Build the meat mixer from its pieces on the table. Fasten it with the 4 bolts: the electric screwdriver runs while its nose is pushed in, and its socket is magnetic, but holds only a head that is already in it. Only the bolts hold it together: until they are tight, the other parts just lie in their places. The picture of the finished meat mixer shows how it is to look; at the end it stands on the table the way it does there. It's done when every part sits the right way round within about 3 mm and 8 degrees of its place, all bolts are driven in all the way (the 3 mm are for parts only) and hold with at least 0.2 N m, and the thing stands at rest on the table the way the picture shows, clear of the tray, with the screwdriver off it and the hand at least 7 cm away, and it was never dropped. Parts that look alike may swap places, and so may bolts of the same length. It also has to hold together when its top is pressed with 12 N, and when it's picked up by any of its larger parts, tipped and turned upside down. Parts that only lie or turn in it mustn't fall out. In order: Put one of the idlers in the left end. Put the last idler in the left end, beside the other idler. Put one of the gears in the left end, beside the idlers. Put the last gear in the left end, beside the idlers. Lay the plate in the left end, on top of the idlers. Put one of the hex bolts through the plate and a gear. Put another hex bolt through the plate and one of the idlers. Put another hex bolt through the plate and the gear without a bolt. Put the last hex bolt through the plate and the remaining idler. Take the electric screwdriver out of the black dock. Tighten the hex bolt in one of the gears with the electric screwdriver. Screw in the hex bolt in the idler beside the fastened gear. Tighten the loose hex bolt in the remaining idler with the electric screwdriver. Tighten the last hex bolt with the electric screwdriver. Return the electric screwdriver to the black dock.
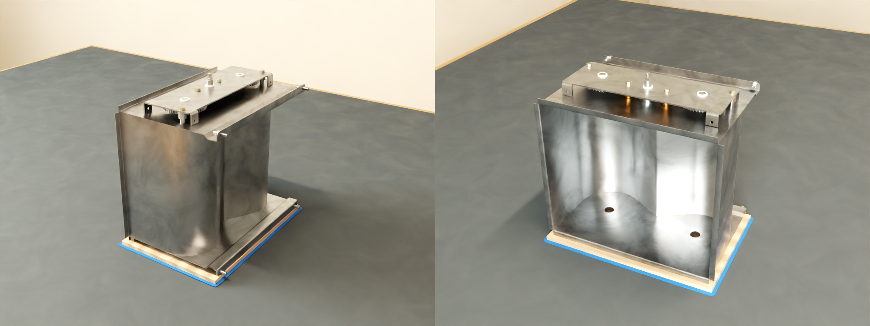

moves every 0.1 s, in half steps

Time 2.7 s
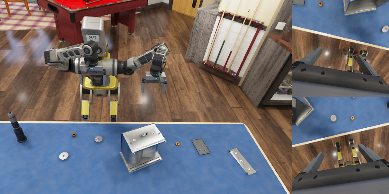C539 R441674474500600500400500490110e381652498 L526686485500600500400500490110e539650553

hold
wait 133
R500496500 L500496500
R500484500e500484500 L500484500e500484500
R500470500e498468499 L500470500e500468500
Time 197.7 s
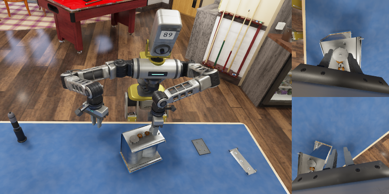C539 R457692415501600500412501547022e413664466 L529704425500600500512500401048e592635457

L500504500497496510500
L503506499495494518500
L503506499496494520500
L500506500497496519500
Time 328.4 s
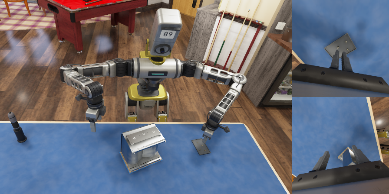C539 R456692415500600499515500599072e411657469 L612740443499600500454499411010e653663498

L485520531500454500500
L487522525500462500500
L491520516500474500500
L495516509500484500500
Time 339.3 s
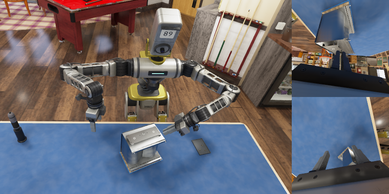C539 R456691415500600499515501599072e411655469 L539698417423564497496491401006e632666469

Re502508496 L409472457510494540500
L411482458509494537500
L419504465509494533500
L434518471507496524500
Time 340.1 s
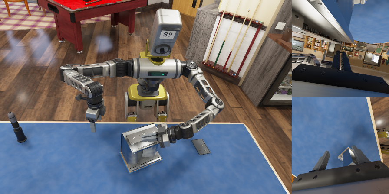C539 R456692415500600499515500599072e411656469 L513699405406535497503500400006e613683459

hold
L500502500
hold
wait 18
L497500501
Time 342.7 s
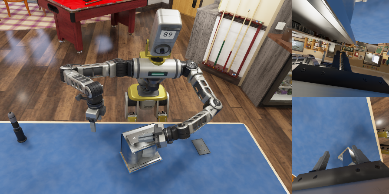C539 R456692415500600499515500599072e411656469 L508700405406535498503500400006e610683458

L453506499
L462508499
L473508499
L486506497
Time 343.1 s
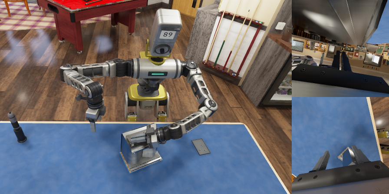C539 R456692415500600499515500599072e411656469 L499702405406535497503500400006e603683456

L496506500
hold
L500504500
L500504500
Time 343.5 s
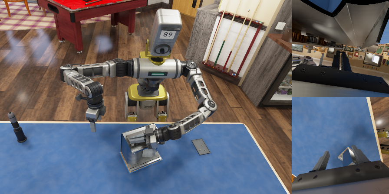C539 R456692415500600499515500599072e411656469 L499703405406535497503500400006e602684456

L500506500
L500506500
hold
L501504498
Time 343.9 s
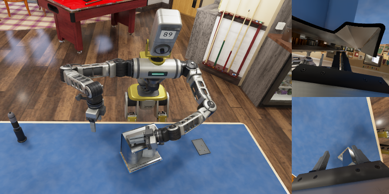C539 R456692415500600499515500599072e411656469 L499704405406535497503500400006e602684456

hold
hold
hold
hold
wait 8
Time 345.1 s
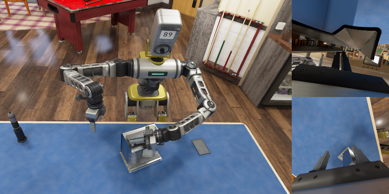C539 R456692415500600499515500599072e411656469 L499704405406535497503500400006e602685456

hold
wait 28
L500502500
hold
hold
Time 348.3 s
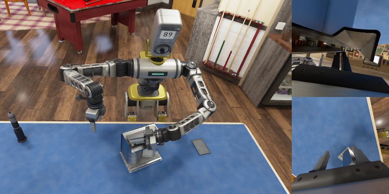C539 R456692415500600499515500599072e411656469 L499704405406535497503500400006e602685456

L500502500500500500515
L500502500500500500507
hold
hold
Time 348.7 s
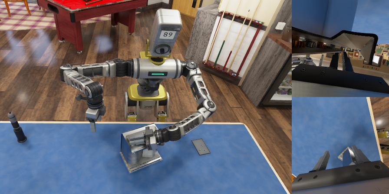C539 R456692415500600499515500599072e411656469 L499704405406535497503500400013e602685456

hold
hold
hold
hold
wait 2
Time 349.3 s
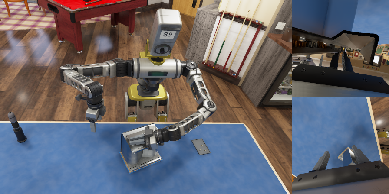C539 R456692415500600499515500599072e411656469 L499704405406535497503500400013e602685456

hold
L500498500
L502492501e504488497
L508478502
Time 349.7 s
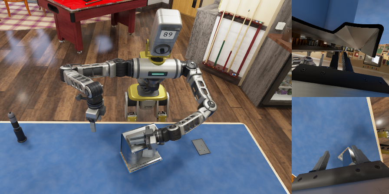C539 R456691415500600499515500599072e411656469 L499703405406535497503500400013e602684456

L517464502
L534456509506498497500
L553454515513494493500
L574468523523490487500
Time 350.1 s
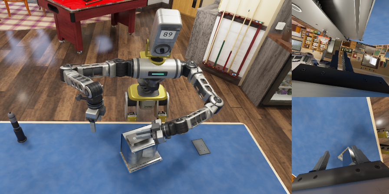C539 R456692415500600500515500599072e411656469 L508694407408538497506506400013e610677457

L586484527532488483503
L588500530539482478500
L587514532544478474495
L587522532544474474500
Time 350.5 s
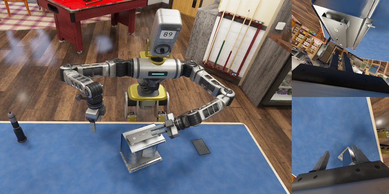C539 R456692415500600500515500599072e411656469 L526695414416554497523532408011e625666463

L586528531544472474500e547450535
L584530530542470473500
L580532528541468475500
L578536529539466476500
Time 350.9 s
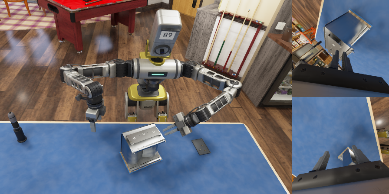C539 R456691415500600500515500599072e411657469 L544701420427569498550551430011e634657471

L577540531537464475503
L575540530535462474500
L576540528533460473496
L574542527531458473500e519470528
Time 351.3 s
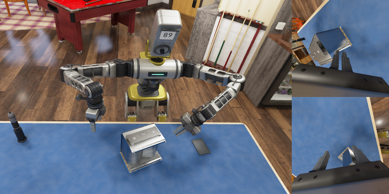C539 R456692415500600500515500599072e411657469 L560710426443582498576553462010e640651478

L574542527528456474500
L572542526527456476500
L570542527524454477500
L570540527522452476500
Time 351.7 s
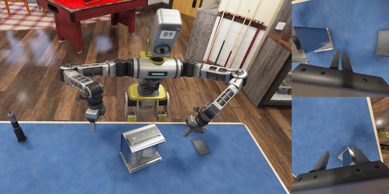C539 R456692415500600500515500599072e411656469 L576719432458591498591542500010e644647484

L570542527522452476500e513498523
L571544525520452477500e519520524
L569544524517450477500e521530523
L566544525513448475500e520526522
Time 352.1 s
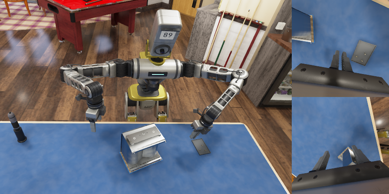C539 R456691415500600499515500599072e411657469 L590728437475597499589524538010e648650489

L564546524512448474500e516524520
L563546526511448476500e514526519
L563546523509448480500e514528519
L556546522506454481500e514530517
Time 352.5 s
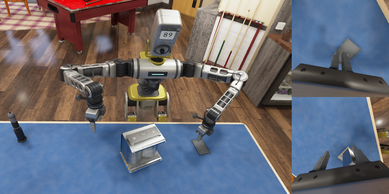C539 R456691415500600499515500599072e411656469 L604738443491600500571506570010e651655494

L549544518503460481500
L535536515502472488500
L520526509501484494500
L510512503499492497500
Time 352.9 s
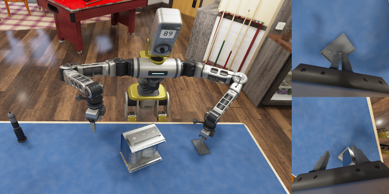C539 R456692415500600500515500599072e411655469 L610745445499600500558500582010e652659495

hold
hold
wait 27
L502502501
L506508497
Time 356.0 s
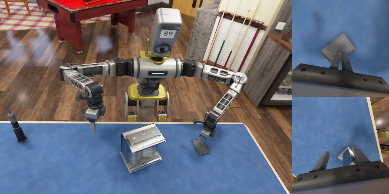C539 R456692415500600499515500599072e411655469 L611746445500600500557500582010e652659496

L514518492501502498500
L517526486
L517528486500502500500
L511526492
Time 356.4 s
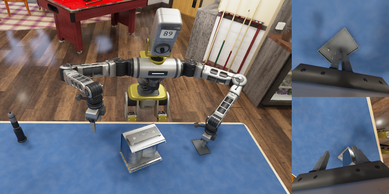C539 R456692415500600499515500599072e411655469 L614751443500600500558500581010e652661494

L505520498
L502514501
hold
L500502500
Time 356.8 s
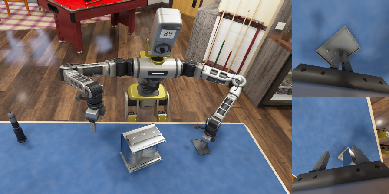C539 R456692415500600499515500599072e411655469 L615753443500600500558500581010e651663493

hold
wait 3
L500500500500500500490
hold
hold
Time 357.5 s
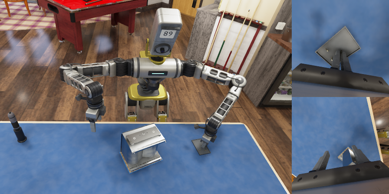C539 R456692415500600499515500599072e411655469 L615753443500600500558500581006e651663493

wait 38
L498498499500502500500
L494488499499504502500
L488476498498508504500
L480464496496516507500
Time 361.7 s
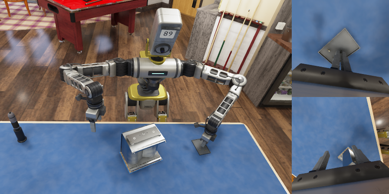C539 R456692415500600499515500599072e411655469 L613750442498600499562502579006e652662494

L468454492494528511500
L459450491491538516500
L453450490488546521500
L450454491486548522500
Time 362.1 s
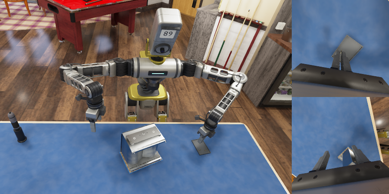C539 R456692415500600499515500599072e411655469 L604739440485599494581516557006e653660497

L449454488484550521500e502490508
L449456488482550520500
L447458489480548521500
L444458490479546522500
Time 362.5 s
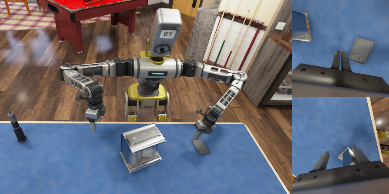C539 R456692415500600500515500599072e411656469 L593730438467594489591534522006e653659498

L444458490477546521500
L442458489473546520500
L444458490471544520500
L442456489469544519500
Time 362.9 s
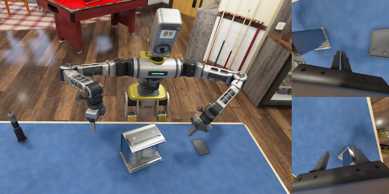C539 R456692415500600499515500599072e411656469 L581721436450585485586548483006e653660498

L443456487468542521500
L439458487466540520500
L438458489463538521500e495504488
L438458489462536520500
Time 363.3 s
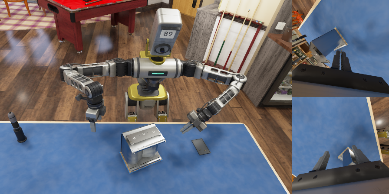C539 R456691415500600499515500599072e411656469 L568712433433572482569550447006e653661496

L438458489459532521500
L436460488457530520500
L434460487455528519500
L433462486454526518500
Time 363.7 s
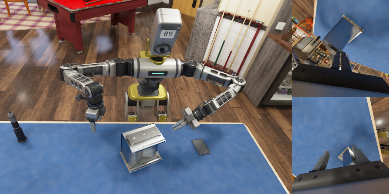C539 R456692415500600499515500599072e411656469 L554703430420555477548537420006e651665492

L433466486453524520500
L433472486451520519500
L434480487454516518500
L438490489460512515500
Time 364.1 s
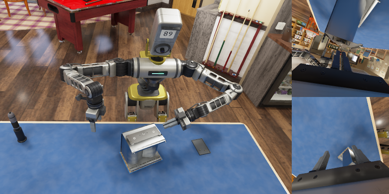C539 R456692415500600499515500599072e411656469 L539698428410536474532511406006e647673486

L448502487468508512500
L464510491480504507500
L480512496489502503500
hold
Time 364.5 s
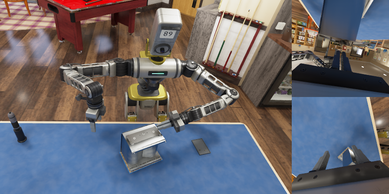C539 R456692415500600499515500599072e411656469 L533699426408528472529500404006e643680482

hold
L500500500
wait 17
L498500499
L490502497
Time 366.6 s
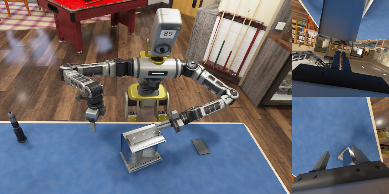C539 R456692415500600499515500599072e411656469 L532700426408528472529500404006e642680482

L481502494
L465504490
L455506487
L454506488
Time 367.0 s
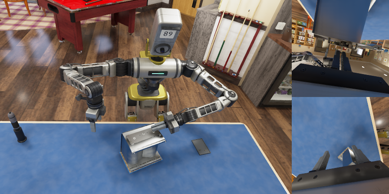C539 R456692415500600499515500599072e411656469 L524701424408528472529500404006e638679476

L460506490
L473506492
L485508494
L493506496
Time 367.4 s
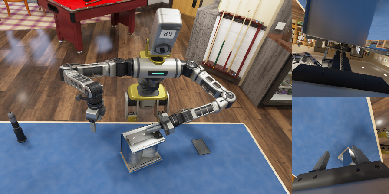C539 R456692415500600499515500599072e411656469 L519702422408528472529500404006e633677471

L496506498
L500506500
L500504500
L500504500
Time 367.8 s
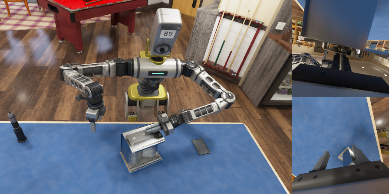C539 R456692415500600499515500599072e411656469 L519703422408528472529500404006e633678471

L500506500
hold
L500506500
hold
